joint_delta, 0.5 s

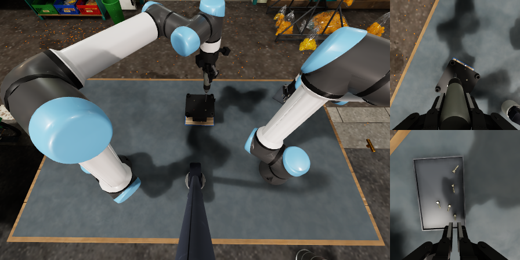R joints -36 12 125 137 90 -172, 507 -582 49, -1 1 -100, -69 -72 0, 8. L joints 39 13 82 95 90 -23, 432 -54 308, 1 -2 -100, -88 -47 0, 36. Camera -99 1 842, 43 0 -90, 1 -100 0

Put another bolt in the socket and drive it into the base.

R500500500500500500501 L500502513514500500491
